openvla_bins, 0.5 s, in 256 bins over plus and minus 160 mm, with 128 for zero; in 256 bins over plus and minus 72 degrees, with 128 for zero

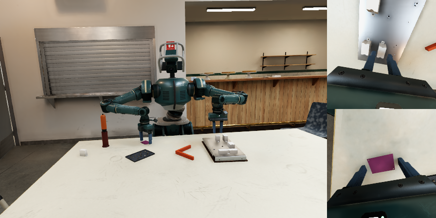R -123 221 1325, 4 98 18, 67 11 -73, 90. L 350 143 1227, 4 98 17, -100 4 0, 32. Base. Camera 467, -4 -98 -18

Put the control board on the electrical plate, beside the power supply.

128 132 129 128 128 128 209 127 106 124 128 128 128 75 128 128 128
